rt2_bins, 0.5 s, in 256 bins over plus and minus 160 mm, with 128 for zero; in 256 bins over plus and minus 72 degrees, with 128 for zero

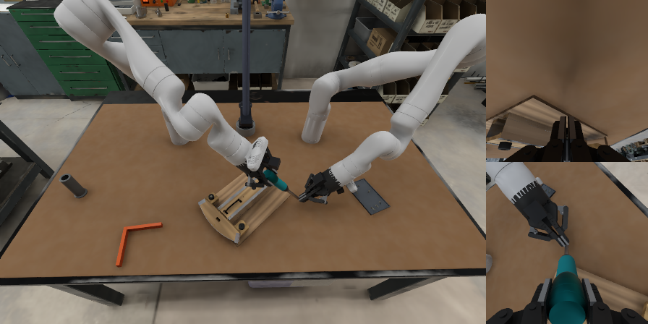R 467 59 223, -7 60 -79, 86 -37 -35, 34. L 451 208 69, 6 -60 -80, 100 10 0, 2. Camera 879 -33 772, -65 1 -76, 2 100 0

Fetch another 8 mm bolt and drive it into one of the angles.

0 128 128 128 114 165 74 255 128 128 129 135 129 127 255
